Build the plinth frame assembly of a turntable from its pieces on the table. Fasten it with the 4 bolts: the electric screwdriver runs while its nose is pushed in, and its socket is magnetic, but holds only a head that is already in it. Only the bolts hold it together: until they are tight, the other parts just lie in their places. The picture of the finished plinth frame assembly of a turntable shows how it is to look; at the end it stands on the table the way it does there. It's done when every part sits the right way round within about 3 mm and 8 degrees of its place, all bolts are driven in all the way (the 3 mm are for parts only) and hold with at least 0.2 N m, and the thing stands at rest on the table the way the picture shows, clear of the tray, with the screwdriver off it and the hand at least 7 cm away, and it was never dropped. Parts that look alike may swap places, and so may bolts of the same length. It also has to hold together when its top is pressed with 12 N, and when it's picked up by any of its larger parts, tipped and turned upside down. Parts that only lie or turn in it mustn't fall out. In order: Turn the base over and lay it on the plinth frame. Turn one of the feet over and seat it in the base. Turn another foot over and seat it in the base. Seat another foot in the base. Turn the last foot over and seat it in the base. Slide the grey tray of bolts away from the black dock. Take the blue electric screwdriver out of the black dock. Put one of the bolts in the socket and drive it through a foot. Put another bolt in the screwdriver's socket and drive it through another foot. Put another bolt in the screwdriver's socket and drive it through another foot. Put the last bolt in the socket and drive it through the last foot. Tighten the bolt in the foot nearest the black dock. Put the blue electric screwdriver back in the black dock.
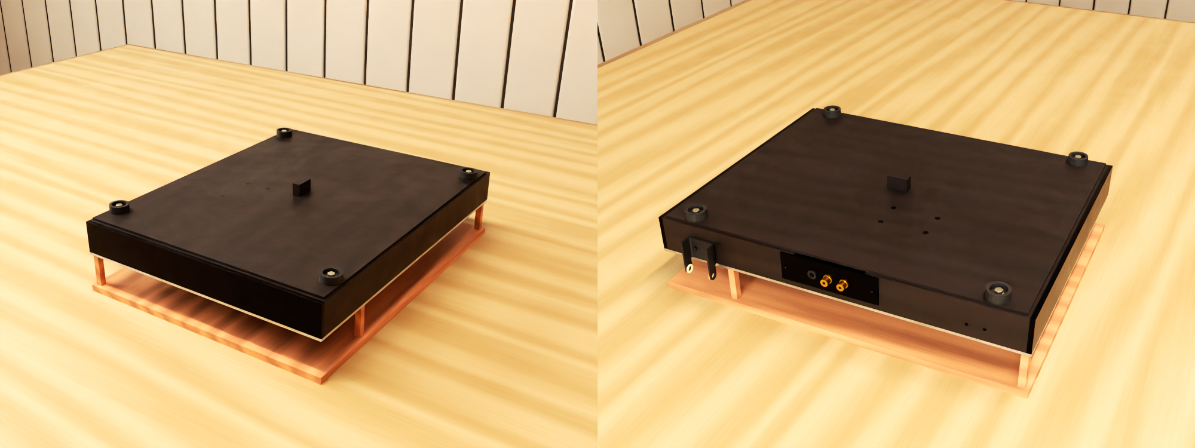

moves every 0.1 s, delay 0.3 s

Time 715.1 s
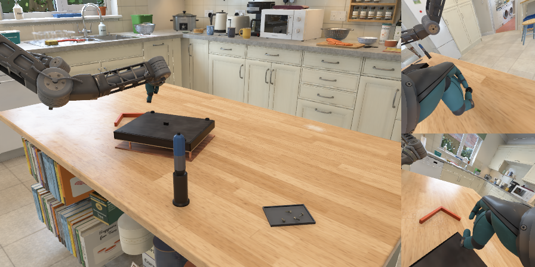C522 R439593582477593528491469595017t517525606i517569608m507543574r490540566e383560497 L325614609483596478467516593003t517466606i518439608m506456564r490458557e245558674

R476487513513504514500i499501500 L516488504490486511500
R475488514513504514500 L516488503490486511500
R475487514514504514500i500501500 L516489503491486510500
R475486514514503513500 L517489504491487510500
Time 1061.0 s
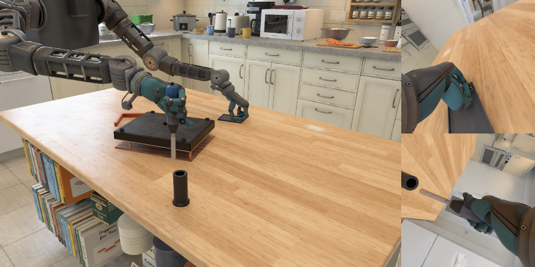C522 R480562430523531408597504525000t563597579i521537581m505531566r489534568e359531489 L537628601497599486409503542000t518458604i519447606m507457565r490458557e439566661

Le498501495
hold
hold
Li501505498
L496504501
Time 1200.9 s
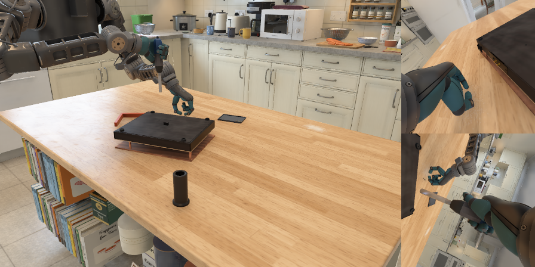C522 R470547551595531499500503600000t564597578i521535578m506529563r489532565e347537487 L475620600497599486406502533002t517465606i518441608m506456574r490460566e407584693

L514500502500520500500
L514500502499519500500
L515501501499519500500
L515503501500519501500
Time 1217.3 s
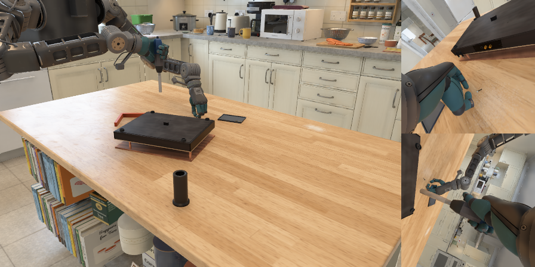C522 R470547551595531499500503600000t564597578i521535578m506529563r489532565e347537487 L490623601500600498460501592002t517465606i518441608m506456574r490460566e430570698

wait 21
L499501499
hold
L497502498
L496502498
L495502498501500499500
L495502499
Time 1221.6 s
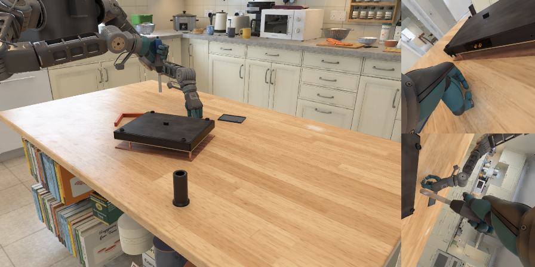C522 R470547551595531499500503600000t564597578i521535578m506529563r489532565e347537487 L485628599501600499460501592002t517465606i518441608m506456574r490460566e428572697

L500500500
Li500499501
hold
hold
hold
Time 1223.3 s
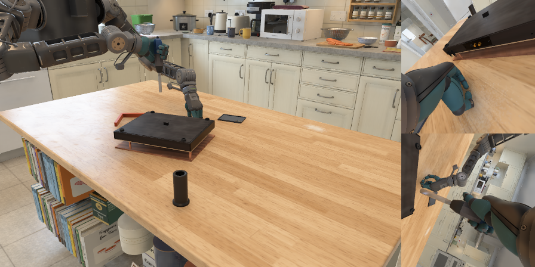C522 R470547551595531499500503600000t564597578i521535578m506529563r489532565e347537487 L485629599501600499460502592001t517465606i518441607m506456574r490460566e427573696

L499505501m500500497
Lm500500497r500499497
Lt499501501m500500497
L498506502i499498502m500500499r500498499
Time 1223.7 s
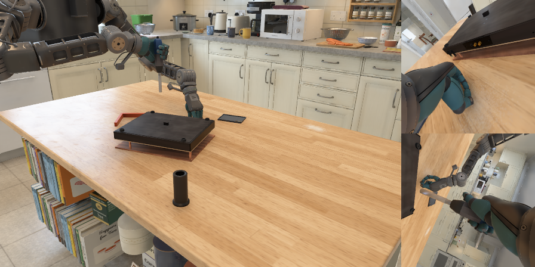C522 R470547551595531499500503600000t564597578i521535578m506529563r489532565e347537487 L486629598501600499460502592000t518460604i519445605m506456570r490460562e427573696

Li499499502m500500501r500499501
Lt500500501i500500502m500500501r500500501
Lt500499500i500501501m500500499r500500499
Lt500497499i500503500m500499498
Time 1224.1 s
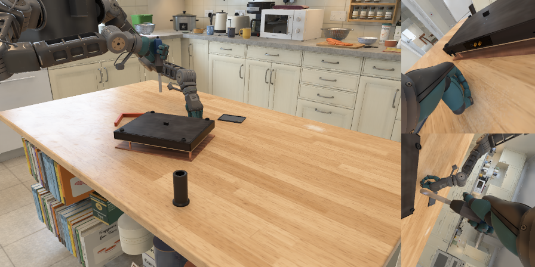C522 R470547551595531499500503600000t564597578i521535578m506529563r489532565e347537487 L486629598501600498460502592000t518461604i519446605m507456566r490459559e427573696

Lt500496499m500500497r500499498
Lm500499497r500499498
Li500503500r500499498
hold
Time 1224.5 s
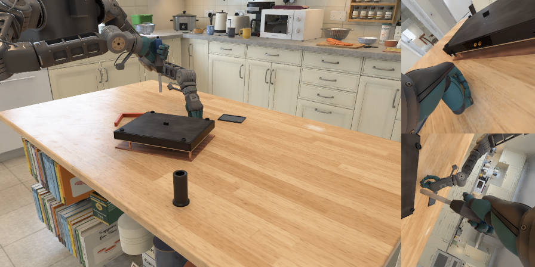C522 R470547551595531499500503600000t564597578i521535578m506529563r489532565e347537487 L486629598501600498460502592000t518460604i519446605m507456566r490458559e427573696

hold
hold
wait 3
Lt501496499
L498506502
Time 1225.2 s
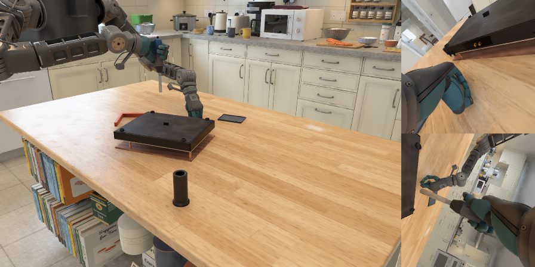C522 R470547551595531499500503600000t564597578i521535578m506529563r489532565e347537487 L486629598501600498460502592000t518460604i519446605m507455563r490457556e427573696

L499503502
L499500502t500498499
L499496502t500499500i500501501m500500501r500500501
L499492501i500502500m500501502r500501502
L501487500t500497499i500503499
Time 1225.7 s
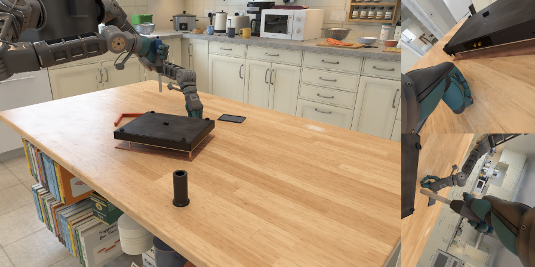C522 R470547551595531499500503600000t564597578i521535578m506529563r489532565e347537487 L486629598501600499460502592000t518459605i519446606m507455563r490457556e427573696

L502486499i501504498
L501490500t500495498i501505498
Li501505497m500499499r500499499
L499499500t501494497i501506497r500499498
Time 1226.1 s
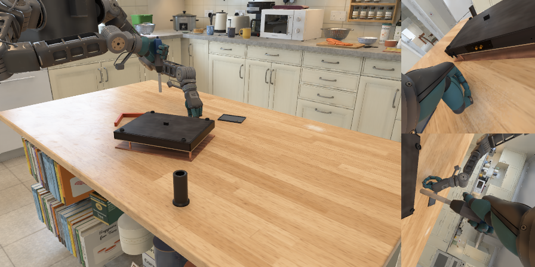C522 R470547551595531499500503600000t564597578i521535578m506529563r489532565e347537487 L486625599501600499460501592000t518460605i519446607m507456565r490458558e428572697

Lm500499498
hold
hold
hold
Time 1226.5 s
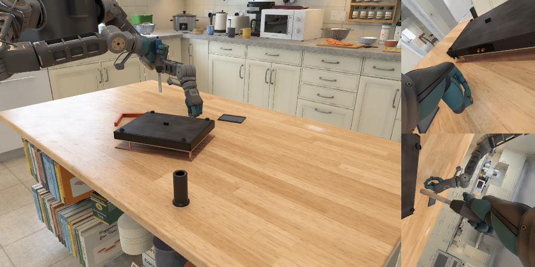C522 R470547551595531499500503600000t564597578i521535578m506529563r489532565e347537487 L485624599501600499460501592000t518459605i519447607m507455564r490457557e428572697

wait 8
Li501506496
hold
L500500500500501500500
L501498501500503500500
L501496501500505500500
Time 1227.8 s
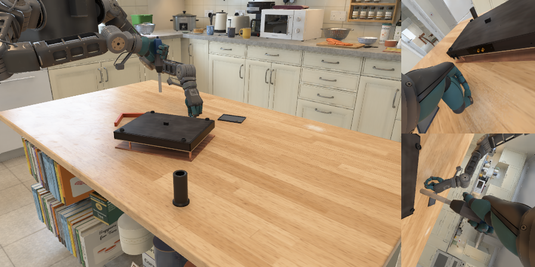C522 R470547551595531499500503600000t564597578i521535578m506529563r489532565e347537487 L485624599501600499460501592000t518459606i519447607m507455563r490457556e428572697

L501493503500509500500
L501492504500512500500
L502490506500516500500
L502491506500518500500
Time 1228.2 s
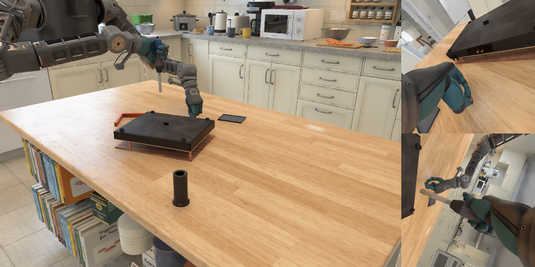C522 R470547551595531499500503600000t564597578i521535578m506529563r489532565e347537487 L486623599501600499463501593000t518459606i519447607m507455563r490457556e429571698

L502493506499519500500
L502497506499520501500
L502499506500520501500
L502499506500519500500t500495497
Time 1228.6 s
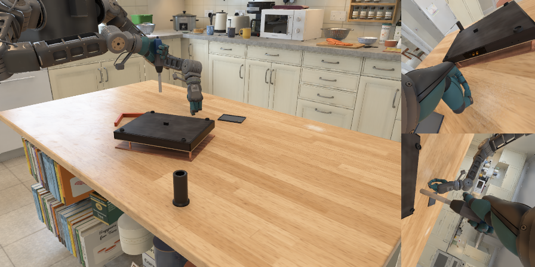C522 R470547551595531499500503600000t564597578i521535578m506529563r489532565e347537487 L486619601501600499487501599000t518459606i519447607m507455563r490457556e433567699

L502499506500519500500
L501500506500519500500
L502502506500519500500
L503504506500519500500
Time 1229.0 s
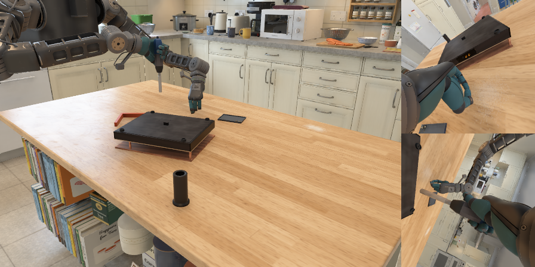C522 R470547551595531499500503600000t564597578i521535578m506529563r489532565e347537487 L487618604500600498511502599000t518459606i519447607m507455563r490457556e436565697

L502506506500519500500
L501508505501518500500t501495498
L501511505501515501500
L502511504500512500500
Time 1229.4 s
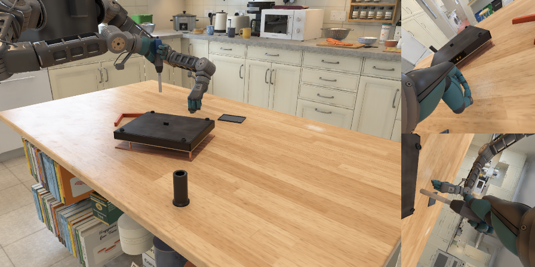C522 R470547551595531499500503600000t564597578i521535578m506529563r489532565e347537487 L487619607500600498540502591000t518459605i519447607m507455563r490457556e440563693

L502510503500507500500
L500508501501504500500
hold
hold
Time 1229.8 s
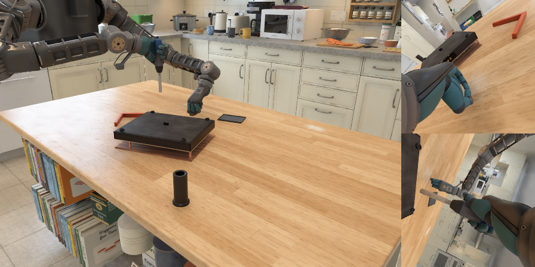C522 R470547551595531499500503600000t564597578i521535578m506529563r489532565e347537487 L488624608499600498558502582000t518459606i519447607m507455563r490457556e442562688

hold
hold
hold
hold
hold
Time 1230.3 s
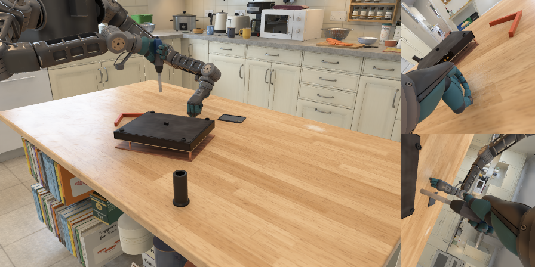C522 R470547551595531499500503600000t564597578i521535578m506529563r489532565e347537487 L488625609499600499559501580000t518459606i519447607m507455563r490457556e443562686

hold
L501501501
L501502501
L500503500
L499504499
L499505499
L500505500t500495498
L500504500
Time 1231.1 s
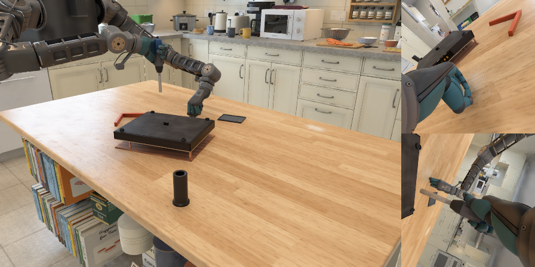C522 R470547551595531499500503600000t564597578i521535578m506529563r489532565e347537487 L488626609499600499559501580000t518460606i519447607m507455563r490457556e442562686

L501503500
L501503500i501507495
L501503500
L500503500
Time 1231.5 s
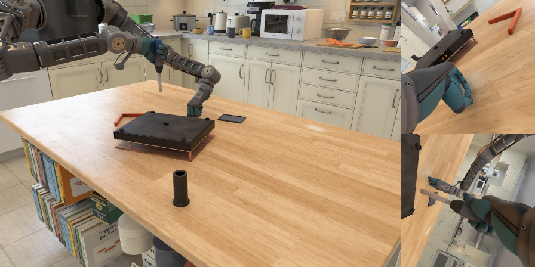C522 R470547551595531499500503600000t564597578i521535578m506529563r489532565e347537487 L488628609499600499559501580000t518459606i519447607m507455563r490457556e442563685

L500500500
hold
hold
hold
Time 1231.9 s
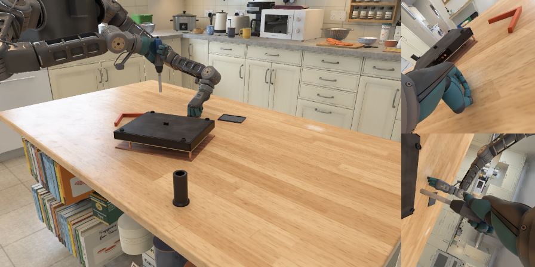C522 R470547551595531499500503600000t564597578i521535578m506529563r489532565e347537487 L488629609499600499559501580000t518459606i519447607m507455563r490457556e442563685

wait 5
Lt500496499i501506496
Lt500498499i501505496
Lt500499500i501504498
Li501503498m500501501r500500501
Li501502499m500501502r500501502
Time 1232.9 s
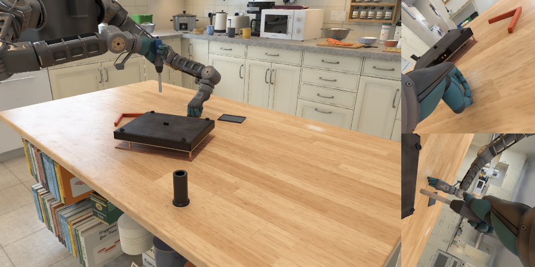C522 R470547551595531499500503600000t564597578i521535578m506529563r489532565e347537487 L488629609499600499559501580000t518459606i519447607m507455563r490457556e442563685

Lt499500500i500501499m500501503r500501503
Lm500500504
Lr500501502
Lm500500503r500501502
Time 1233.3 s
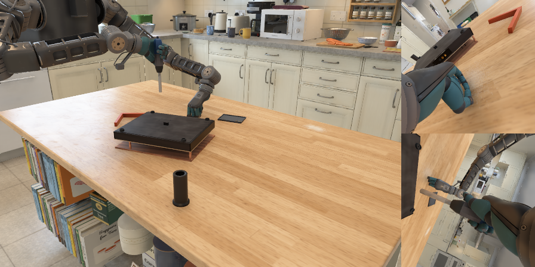C522 R470547551595531499500503600000t564597578i521535578m506529563r489532565e347537487 L488628609499600499559501580000t518460606i520447607m507456564r490457557e442563685

Li500501500r500501502
Lr500500502
Lr500500501
Li500499500m500500499r500500499
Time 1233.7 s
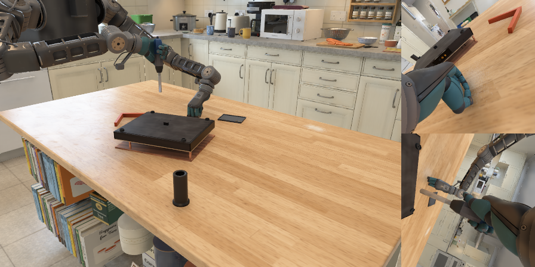C522 R470547551595531499500503600000t564597578i521535578m506529563r489532565e347537487 L488629609499600499559501580000t518460606i519447607m507456568r490459560e442563685

Lt500503500i500497500
Lt500505501i499495500
Lt500505500i499495500m500500501
Lr500500501
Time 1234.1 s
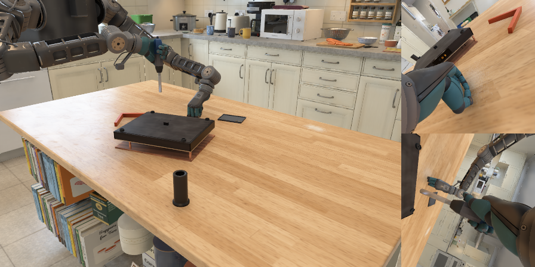C522 R470547551595531499500503600000t564597578i521535578m506529563r489532565e347537487 L488628609499600499559501580000t518460606i519447607m507456569r490459561e442563685

Lt500502500i500498500
Lm500500502r500500503
Lt500501500i500499500m500501503r500501503
L500498500m500501503r500501503
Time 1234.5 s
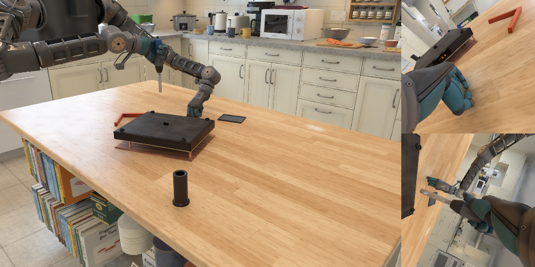C522 R470547551595531499500503600000t564597578i521535578m506529563r489532565e347537487 L488629609499600499559501580001t517465606i518441607m507456569r490459561e442563685

L500496499m499500502r500500502
L501494499m499500502r500500502
L503491498
L505488498i500501500m500500502
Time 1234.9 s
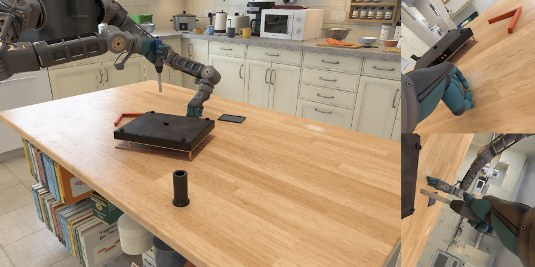C522 R470547551595531499500503600000t564597578i521535578m506529563r489532565e347537487 L488628609499600499559501580002t517466606i518440607m507457572r490460564e442563685

L505488497t500499500m500499500r500500499
L504490497m500499499
Lm500500501r500500501
L501498499m500500501r500500501
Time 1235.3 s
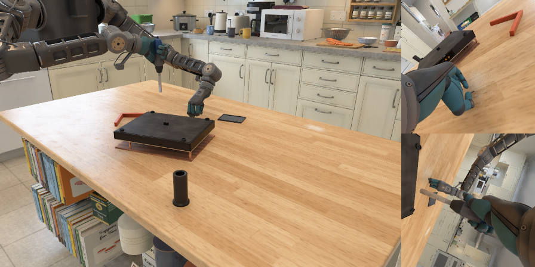C522 R470547551595531499500503600000t564597578i521535578m506529563r489532565e347537487 L489624608499600499559501580002t517466606i518440608m506457574r490460566e443562685

hold
hold
hold
hold
hold
